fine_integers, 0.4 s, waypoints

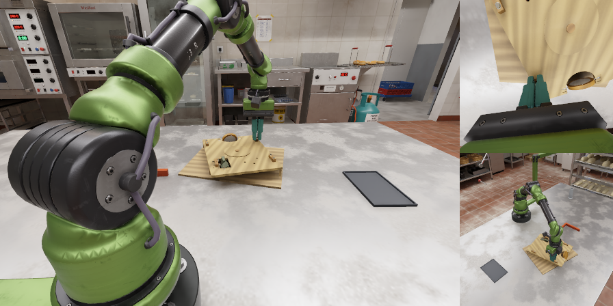R 503 -233 58, 1 0 -100, 5 100 0, 6. Camera -174 -122 314, 90 -2 -43, -3 -100 -1
50287,-23283,5803,716,31329,-67,605

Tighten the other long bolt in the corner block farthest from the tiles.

50375,-22886,5701,10606,29513,-41,402
